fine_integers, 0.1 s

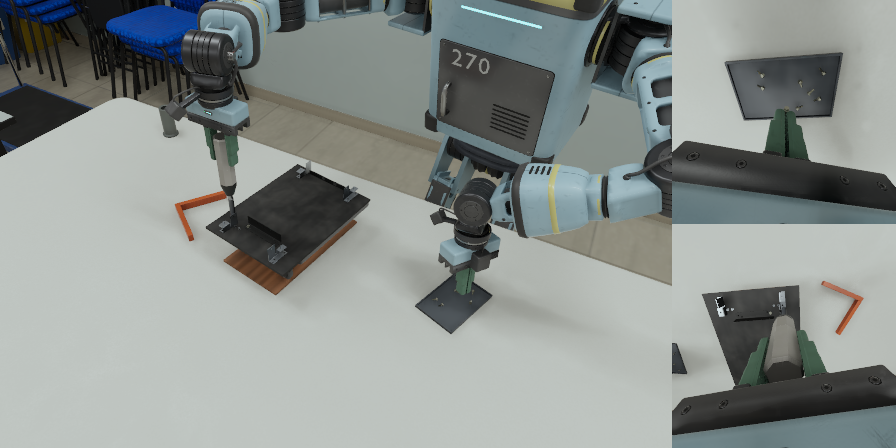R 611 -302 273, 0 0 -100, 18 -98 0, 33. L 411 170 59, 6 13 -99, -90 43 0, 2. Base. Camera 1107 371 826, -59 -46 -67, -63 77 3
61104,-30170,27263,-31285,-2825,-43,3349,41126,17026,5923,-16194,25531,1153,156,0,0,0

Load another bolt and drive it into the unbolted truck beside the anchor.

61124,-30150,27344,-31288,-2821,-21,100,41103,17037,5920,-16192,25532,1148,22,1,-12,0
